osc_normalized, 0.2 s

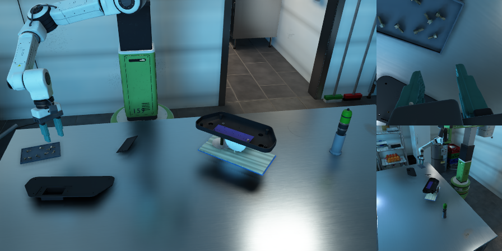R 611 -326 94, 15 7 -99, -68 73 -6, 44. Base. Camera 1738 37 844, -83 11 -55, 13 99 0

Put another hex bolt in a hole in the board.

[-0.062, -0.277, -0.062, 0.051, -0.003, -0.076, 0.06, 0.000, 0.000, 0.000]
